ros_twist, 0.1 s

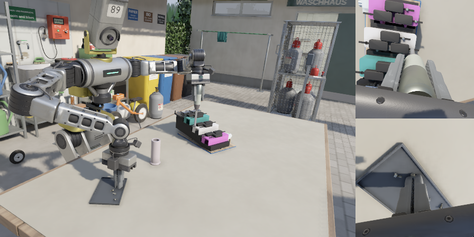R 434 -304 16, 0 -5 -100, 99 14 0, 2. L 470 221 240, 16 -9 -98, -47 -88 1, 34. Base. Camera 963 -850 526, -46 83 -32, 86 51 7

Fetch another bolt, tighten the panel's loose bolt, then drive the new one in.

right_twist: {linear: {x: 0.000, y: 0.000, z: 0.000}, angular: {x: 0.00, y: 0.00, z: 0.00}}
right_gripper: {position: 0.000}
left_twist: {linear: {x: 0.000, y: 0.000, z: 0.000}, angular: {x: 0.00, y: 0.00, z: 0.00}}
left_gripper: {position: 0.024}
cmd_vel: {linear: {x: 0.000, y: 0.000}, angular: {z: 0.00}}
